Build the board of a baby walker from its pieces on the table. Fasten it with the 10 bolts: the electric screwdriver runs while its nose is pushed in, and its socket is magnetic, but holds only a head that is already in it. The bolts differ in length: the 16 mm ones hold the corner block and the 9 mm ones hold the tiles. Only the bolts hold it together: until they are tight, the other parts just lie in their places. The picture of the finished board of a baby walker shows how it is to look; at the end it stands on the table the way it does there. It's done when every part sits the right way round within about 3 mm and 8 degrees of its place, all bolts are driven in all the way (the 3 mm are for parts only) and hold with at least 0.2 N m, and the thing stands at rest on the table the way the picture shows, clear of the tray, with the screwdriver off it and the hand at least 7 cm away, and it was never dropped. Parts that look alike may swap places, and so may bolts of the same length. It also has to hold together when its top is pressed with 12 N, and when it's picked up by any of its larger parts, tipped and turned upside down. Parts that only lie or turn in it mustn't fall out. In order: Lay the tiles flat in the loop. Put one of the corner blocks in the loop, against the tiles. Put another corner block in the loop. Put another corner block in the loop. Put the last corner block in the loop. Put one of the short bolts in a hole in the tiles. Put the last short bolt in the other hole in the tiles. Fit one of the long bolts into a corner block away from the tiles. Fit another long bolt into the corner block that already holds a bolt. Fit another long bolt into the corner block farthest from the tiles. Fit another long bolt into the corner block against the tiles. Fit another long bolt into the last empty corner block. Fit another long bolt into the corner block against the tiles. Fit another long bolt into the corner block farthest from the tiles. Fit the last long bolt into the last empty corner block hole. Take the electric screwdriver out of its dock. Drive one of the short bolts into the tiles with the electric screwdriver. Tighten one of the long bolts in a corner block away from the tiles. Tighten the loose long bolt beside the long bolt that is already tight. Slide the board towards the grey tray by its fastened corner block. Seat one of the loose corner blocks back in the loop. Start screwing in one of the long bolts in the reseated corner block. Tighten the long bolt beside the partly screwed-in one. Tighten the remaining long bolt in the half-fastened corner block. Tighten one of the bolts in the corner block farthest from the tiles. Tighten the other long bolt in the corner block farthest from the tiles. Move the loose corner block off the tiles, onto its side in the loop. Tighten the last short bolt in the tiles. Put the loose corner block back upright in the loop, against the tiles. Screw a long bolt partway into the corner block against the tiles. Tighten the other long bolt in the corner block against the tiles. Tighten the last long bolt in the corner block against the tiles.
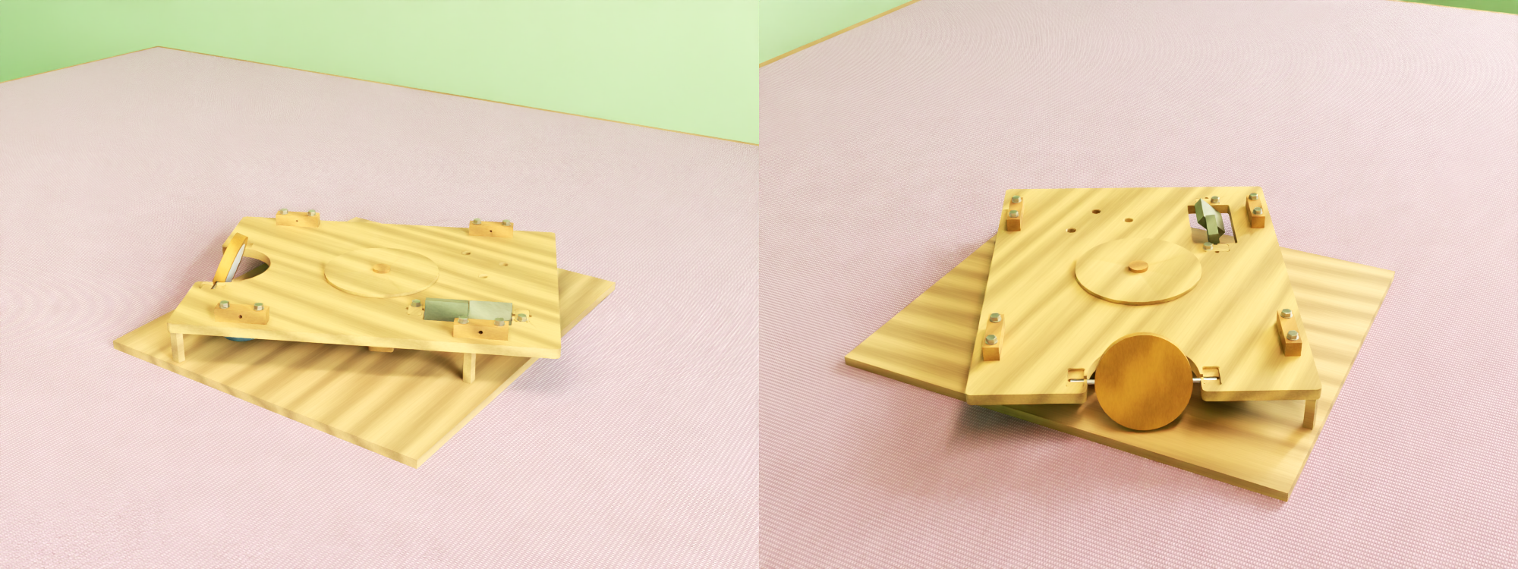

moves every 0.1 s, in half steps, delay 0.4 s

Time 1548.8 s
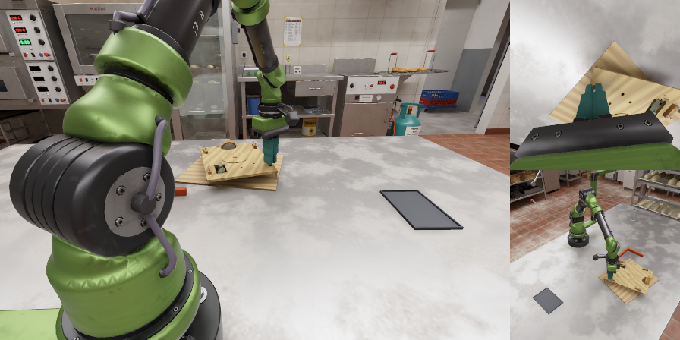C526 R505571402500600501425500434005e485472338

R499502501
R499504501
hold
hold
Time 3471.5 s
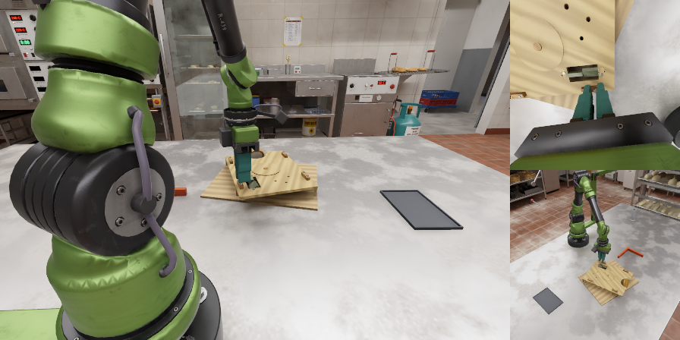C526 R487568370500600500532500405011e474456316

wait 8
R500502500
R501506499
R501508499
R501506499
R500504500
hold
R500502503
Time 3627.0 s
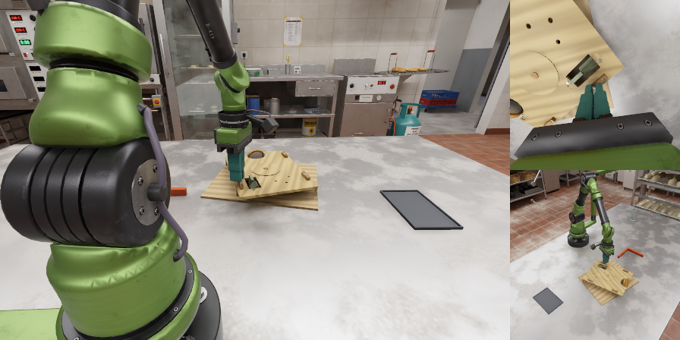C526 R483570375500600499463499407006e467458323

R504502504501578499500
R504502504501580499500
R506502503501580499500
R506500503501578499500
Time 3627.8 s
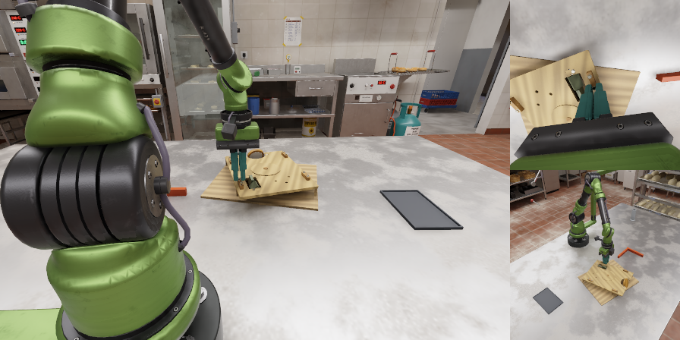C526 R485570376500600499400500491006e461459326

R504502498500578500500
R504502498501578499500
R504502498501578499500
R503502497501578499500e472510510
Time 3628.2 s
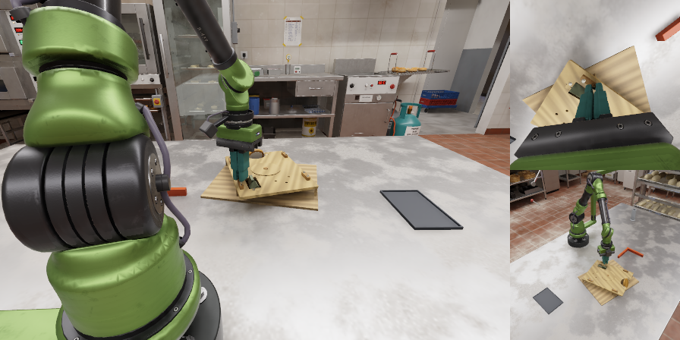C526 R486570376500600499415500553006e457460327

R503502497501580499500
R503502497501578499500
R501502499500566500500
R501502499500548500505
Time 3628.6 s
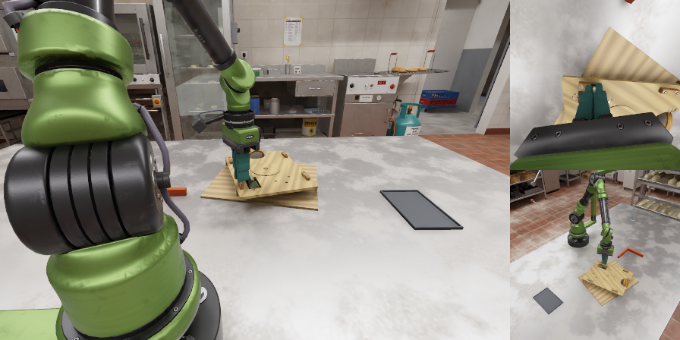C526 R486570375500600500458500591006e454461328

R501502499501528499500
hold
hold
hold
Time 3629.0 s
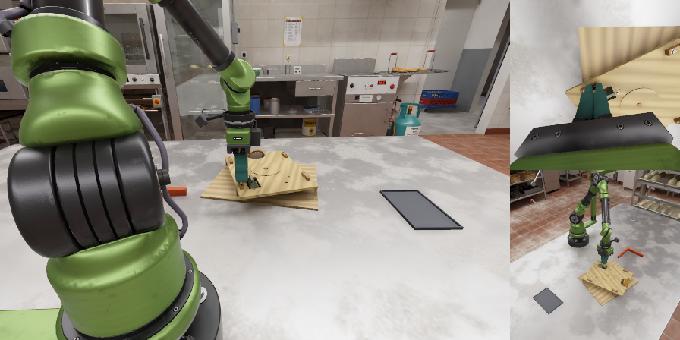C526 R486570375500600499508501600006e448463329

R500500500500486500500
R499500501500470500500
R500498503500450500500
R499500504500432500500
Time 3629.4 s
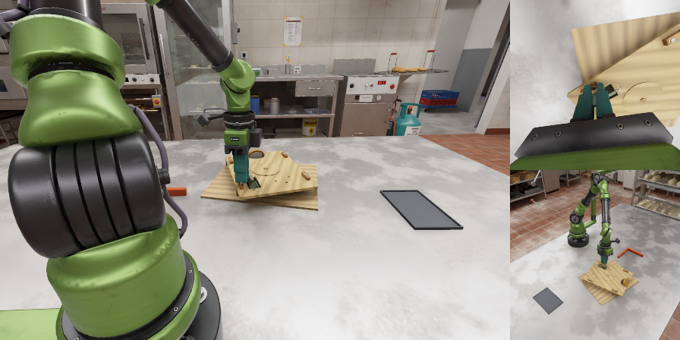C526 R486570375501600500516500599011e447463329

R499500504499424501500
R499500504499422501500
R499498504500422500500
R499498504500422500500
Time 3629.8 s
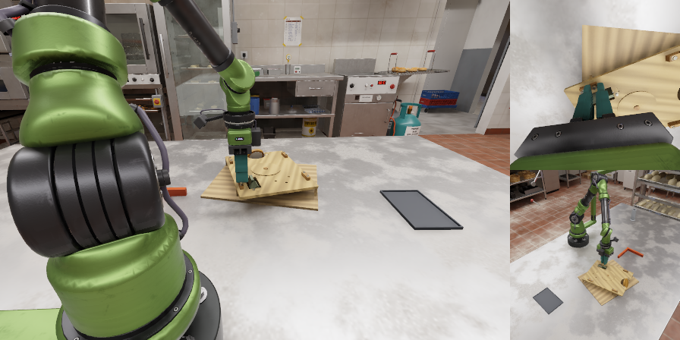C526 R486570375501600500489500599011e449462329

R497500503500422500500
R497502503500422500500
R497500500500422500500
R497500500500422500500
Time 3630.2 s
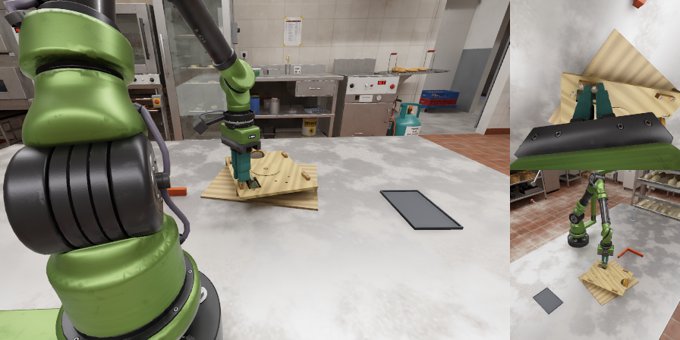C526 R486570376500600500436500577011e454461328

R496500499500422500500
R496500499500422500500
R496500499500422500500
R496500499500422500500
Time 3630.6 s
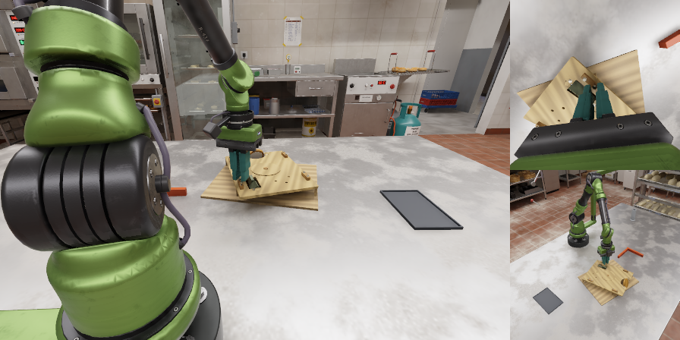C526 R485570376500600500405500530011e459460326

R496500499500420500500e507498498
R496500499499420501500
R496500499499422501500
R497498497500422500500
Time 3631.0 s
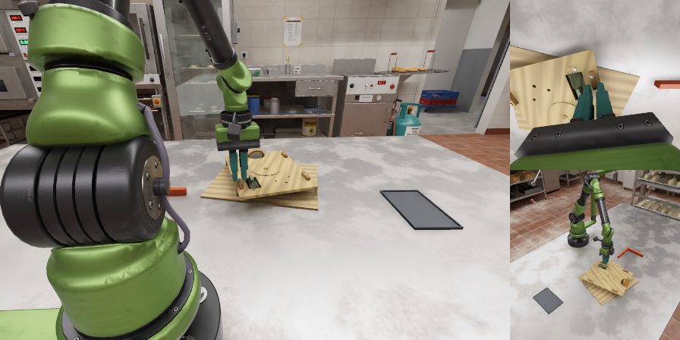C526 R484570376500600500404500473011e462459325

R497498497500422500500
R497500497500422500500
R500500497500422500500
R500500497500422500500
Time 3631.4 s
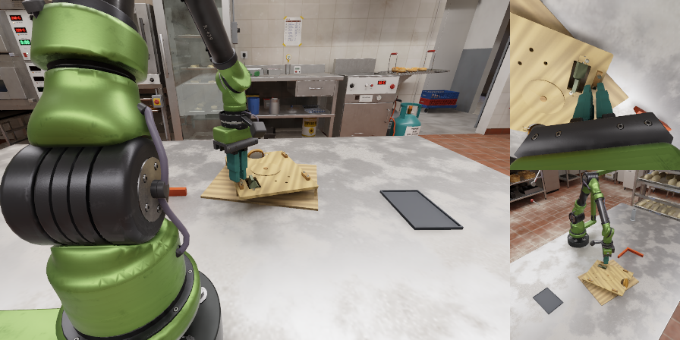C526 R484570376500600500435499424011e464459324

R500500497500422500500
R501500496500422500500
R501500496500434500500
R501500496500452500500
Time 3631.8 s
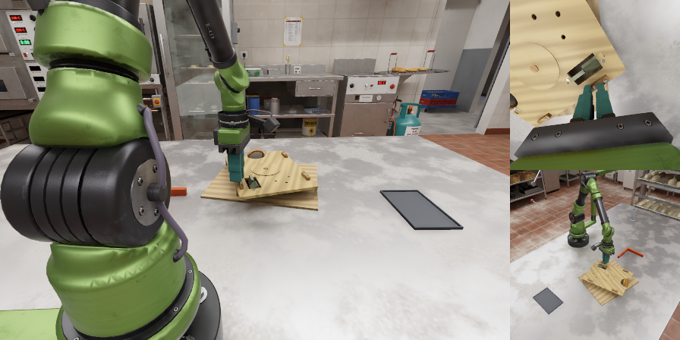C526 R483570375500600499487499401011e467458323

R500500497500472500500
hold
R500500500
hold
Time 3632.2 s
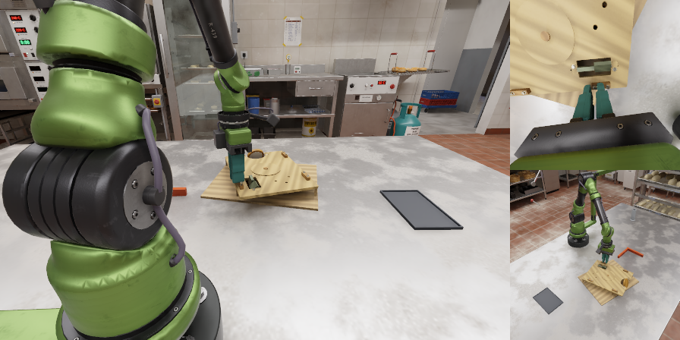C526 R483570375500600499538499407011e470458322

hold
hold
hold
hold
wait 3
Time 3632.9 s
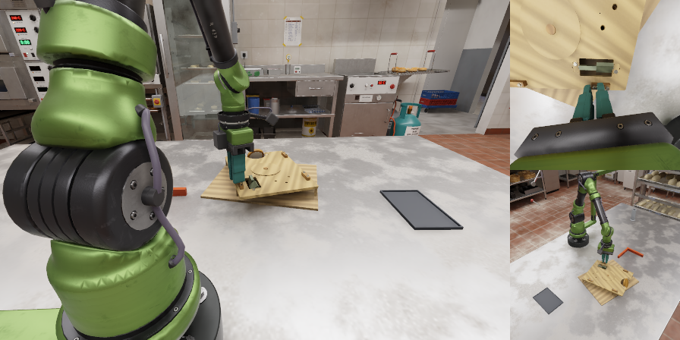C526 R483570374500600499545499411011e470458321

hold
hold
hold
hold
R500500500500500500497
R500500500500500500508
hold
hold
hold
R500500500500500500497
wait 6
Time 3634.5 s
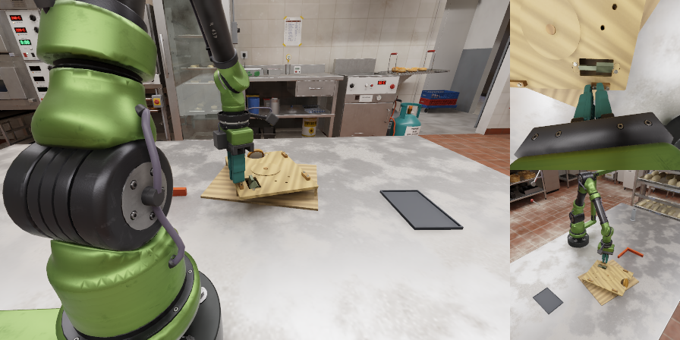C526 R483570374500600499545499411009e470458321

R500500500500506500500
R499502501500520500500
R499502501500540500500
R500502503500560500500
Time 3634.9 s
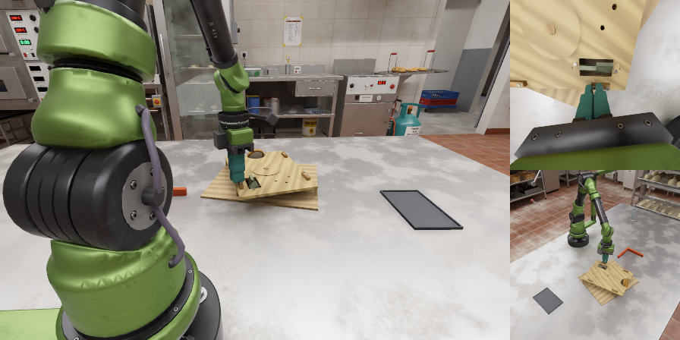C526 R483570374500600499545499411006e470458321

R500502503500572500500
R502500504500578500500
R502500504500580500500
R502502504500580500500
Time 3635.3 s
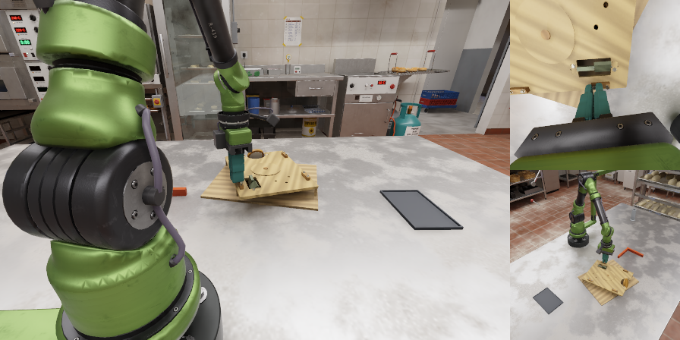C526 R483570374500600499531499405006e470458322

R503502506500578500500
R503502506501578499500e481504509
R504502504501578499500
R504500504501578499500
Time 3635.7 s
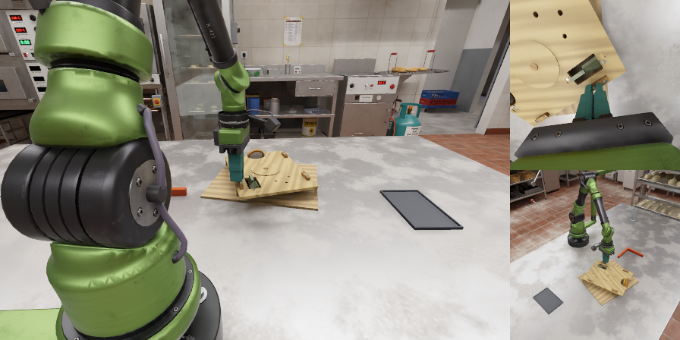C526 R483570375500600499476499403006e468458323

R506500503500578500500
R504500501500578500500
R504502501500578500500
R504502501500578497500
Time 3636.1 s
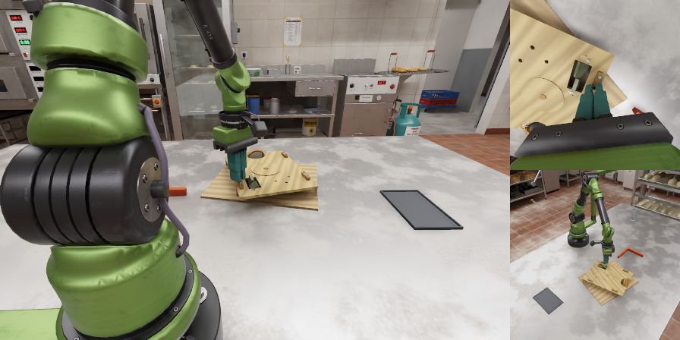C526 R484570376500600500427500432006e464458324

R504502501500578497500
R506502500500578500500
R504502498500578500500
R504502498501578499500
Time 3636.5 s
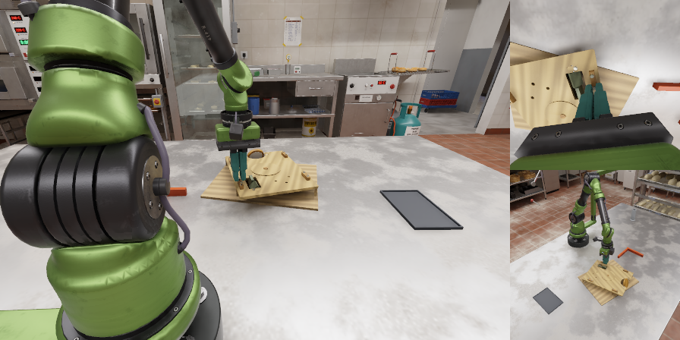C526 R485570376500600500401499483006e462459325

R503502497501578499500e475506507
R503502497500578500500
R501502499500580500500
R501502499500580500500
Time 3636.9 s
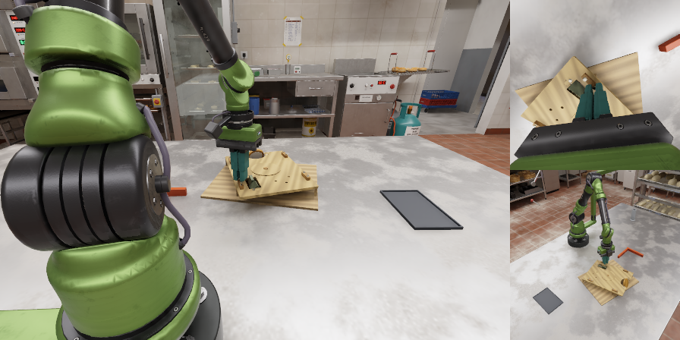C526 R485570376500600499408500540006e458460326

R501502499501578499500
R501502499501578499500
R501502499501572499500
R501502499500556500500
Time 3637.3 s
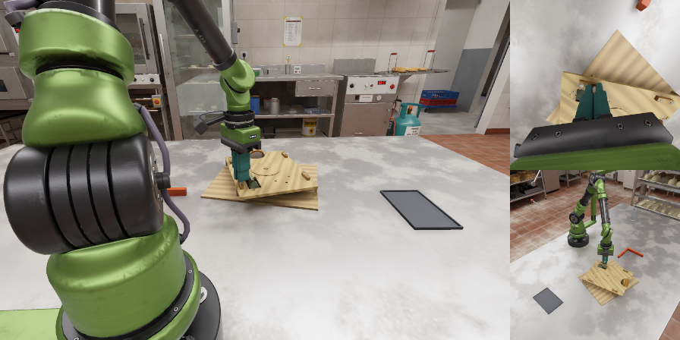C526 R486570376500600500445500584006e454461328

R500502500500538500505
R500502500501520499500
R501502501501506499500
hold
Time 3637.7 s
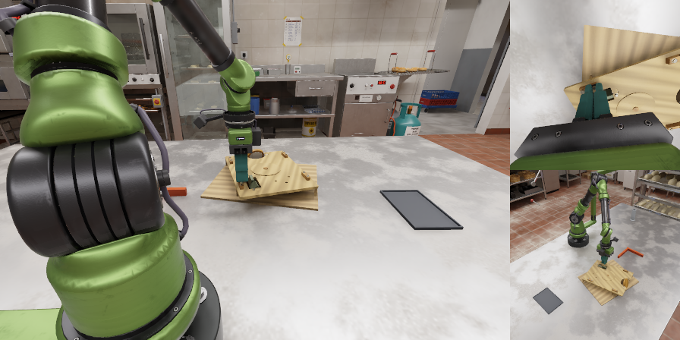C526 R486570375500600500499500600006e449463329

hold
hold
R499500499500492500500
R499500501500478500500
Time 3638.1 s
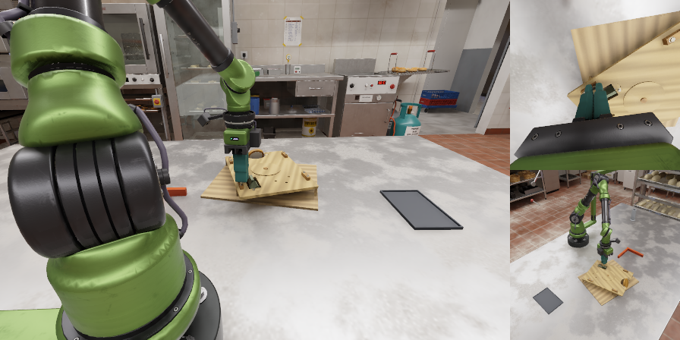C526 R486570375501600500517500599011e447463329

R500500503500460500500
R500498503500442500500
R499498504500428500500
R499498504500422500500
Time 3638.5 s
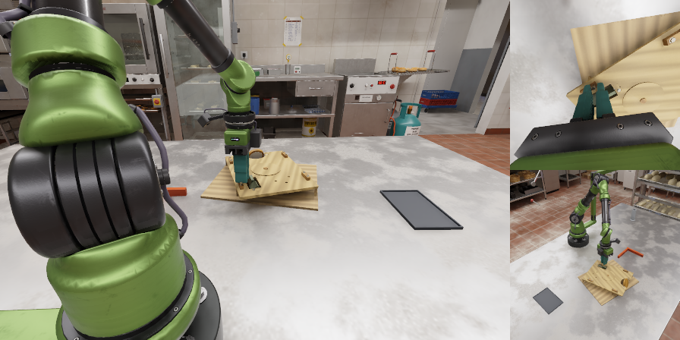C526 R486571375501600500515500599011e448463329

R499500504499422501500
R497500503499422501500
R496500502500422500500
R496498502500422500500e511496494
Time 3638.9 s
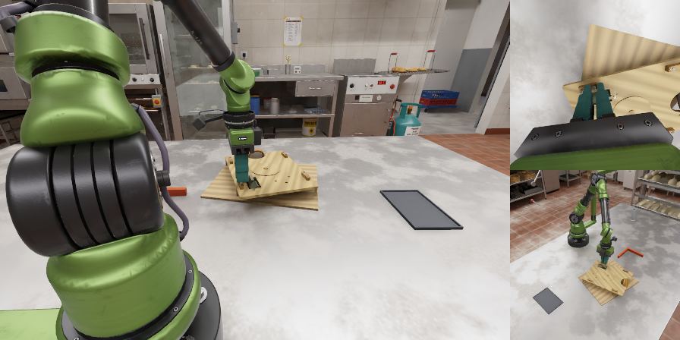C526 R486570375501600500475500597011e451462328

R497498503500422500500
R497500503500422500500
R497500503500422500500
R497500500500420500500
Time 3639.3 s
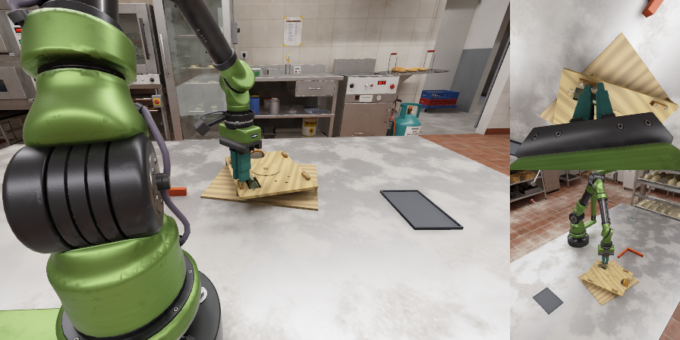C526 R486570376500600500426500567011e456460327

R497500500500420500500
R496500499500422500500
R497500497500422500500
R497500497499422501500
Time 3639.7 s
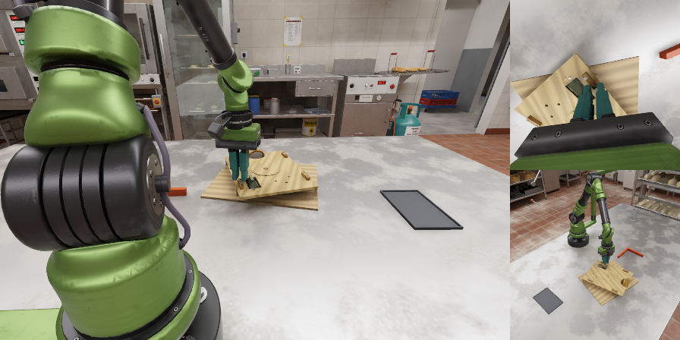C526 R485570377500600500401500516011e459460326

R497502497499422501500
R496502496500422500500
R496500496500422500500
R497498497500422500500
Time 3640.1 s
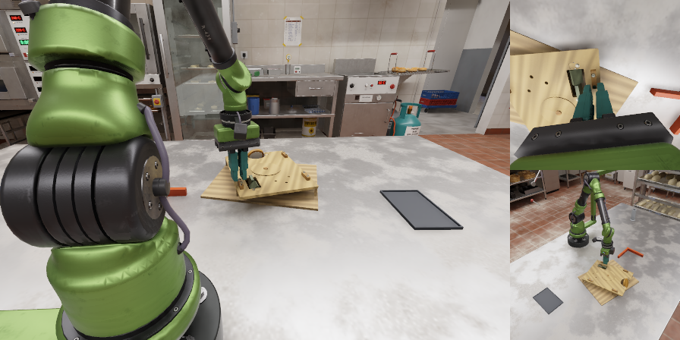C526 R484570377500600500406500465011e463459325

R498498496500422500500
R500500494500422500500
R501500496500422500500
R501500496500422500500
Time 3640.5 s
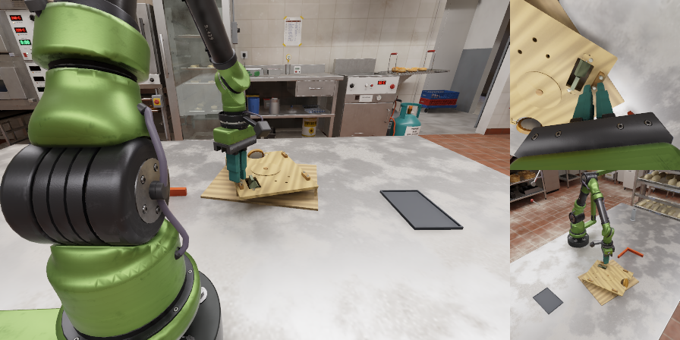C526 R483570376500600500447500416011e466458324

R501500496500428500500
R501500496500442500500
R501500499500460500500
hold
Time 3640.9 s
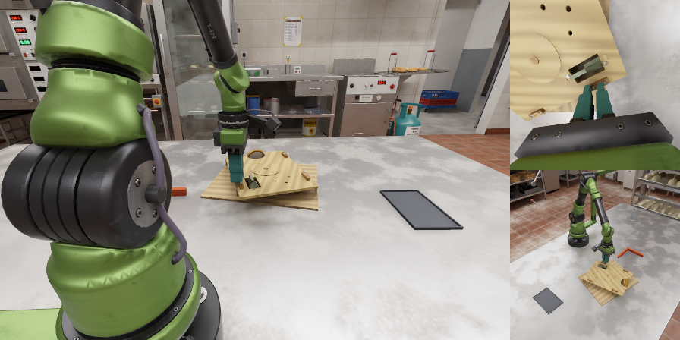C526 R483570375500600500501500400011e469458322

R500500500500496500500
hold
hold
hold
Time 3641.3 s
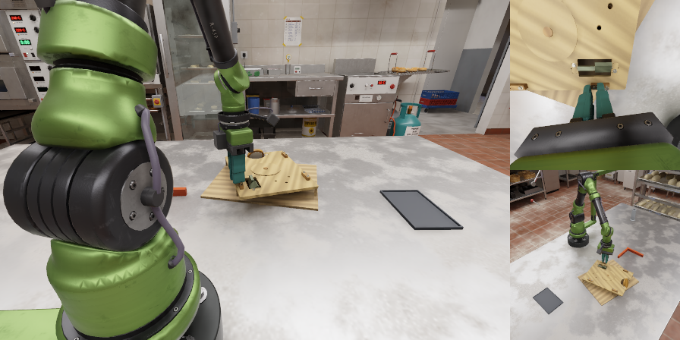C526 R484570374500600500543500410011e471458321

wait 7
R500500500500500500497
hold
hold
hold
hold
R500500500500500500497
hold
hold
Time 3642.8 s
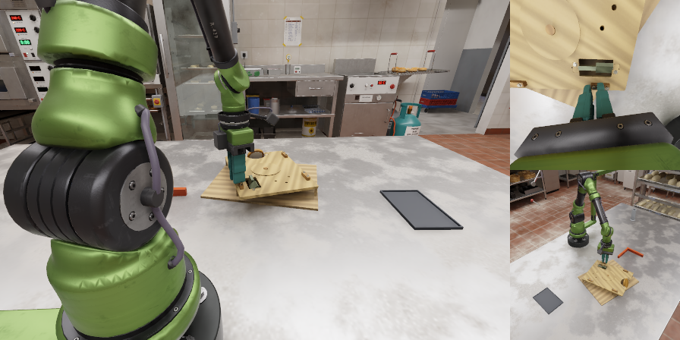C526 R484570374500600500545500411010e471458321

R500500500500506500508
R499500501500520500500
R500500503500540500500e486502506
R499500504500560500500
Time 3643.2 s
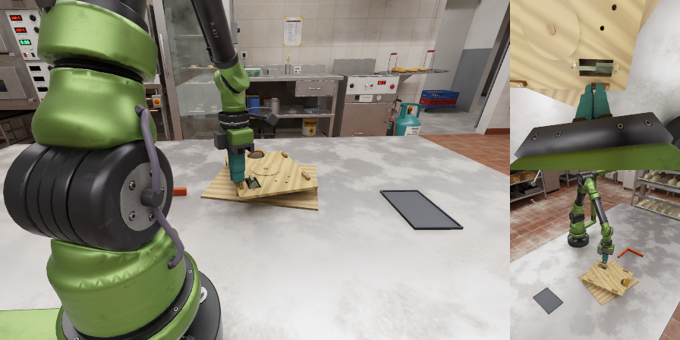C526 R483570374500600500545500411006e471458321

R499500504500572500500
R500500506500578500500
R500500506500578500500
R502500504500578500500
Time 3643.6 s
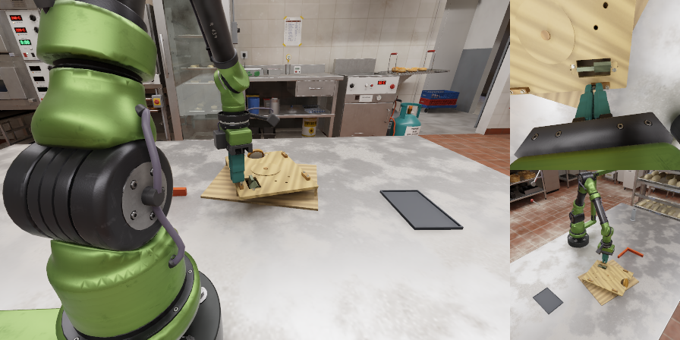C526 R483570374500600500531500405006e470458322

R502500504501578499500
R502502504501578499500
R503502503500578500500
R503502503500578500500
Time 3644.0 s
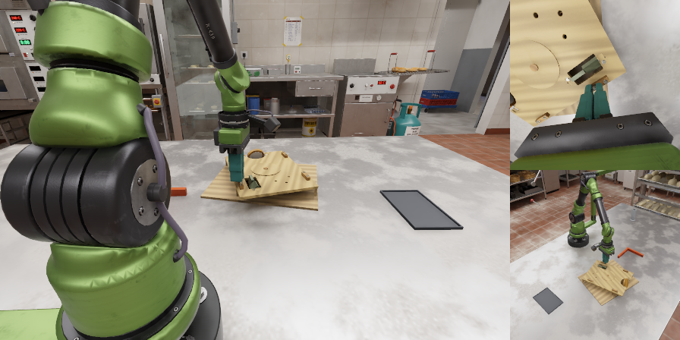C526 R483570375500600499476499403006e467458323

R503502503500578500500
R503500503501578499500
R503500503501580499500
R504502501500578500500
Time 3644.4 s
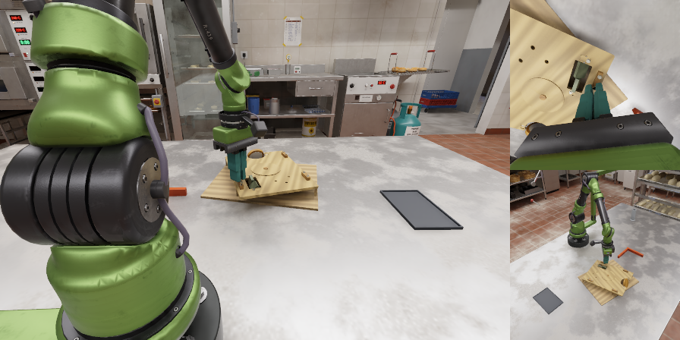C526 R484570376500600499427500432006e464459324

R504502501501578501500
R504502501503578500500e478504507
R504500501501578499500
R503500500501578499500
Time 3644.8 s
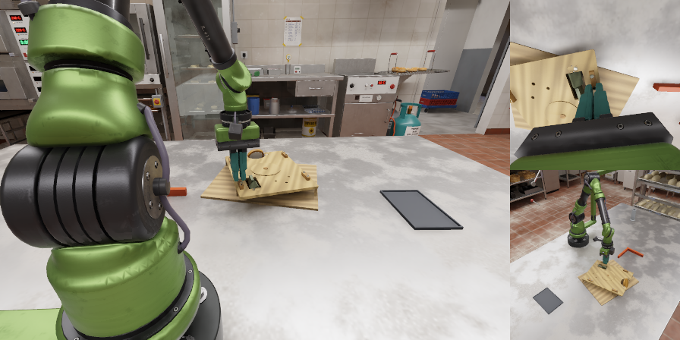C526 R485570376501600499401501483006e462459325

R504500498500578500500
R504500498500580500500
R504500498500580500500
R503500497501578499500
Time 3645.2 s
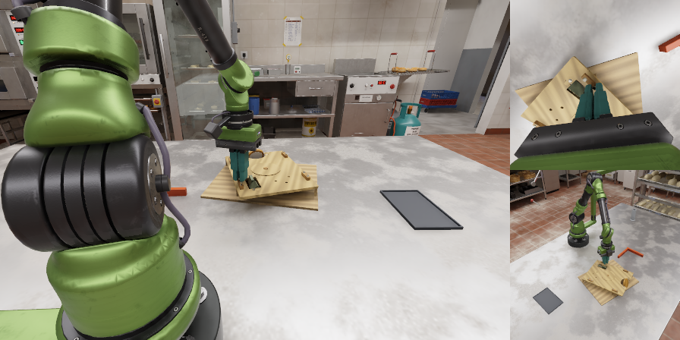C526 R485570376500600500408500540006e458460327

R503500497501578499500
R501500496501578499500
R500502497500572500500
R500502497500558500500
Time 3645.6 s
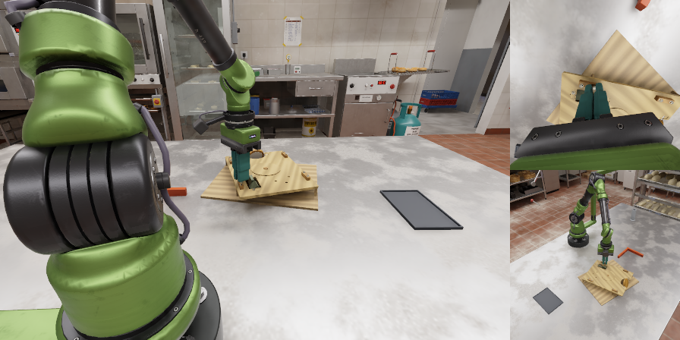C526 R486570376500600499445501584006e454461328

R500502500500538500515
R500502500500518500505
hold
hold
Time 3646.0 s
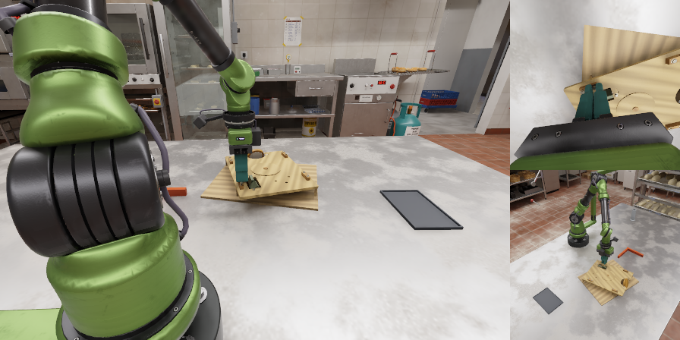C526 R486570375500600500498500600006e449462329

R500502500500494500497
R499502499499478499497
R500500500499460499500
R501500501500440500500
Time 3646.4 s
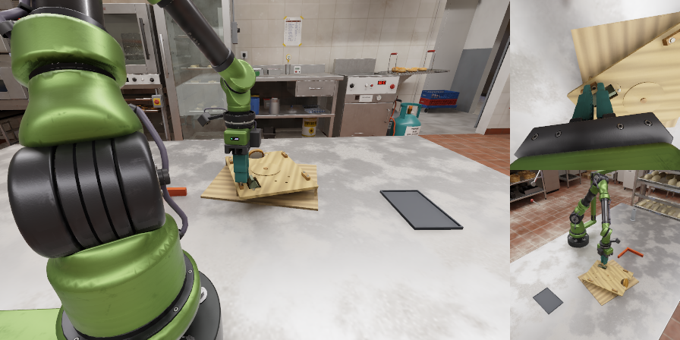C526 R486570375500600500517500599019e448463329

R500500503500426500497
R497498503500422500500
R497498503499422501500
R497500503499422501500
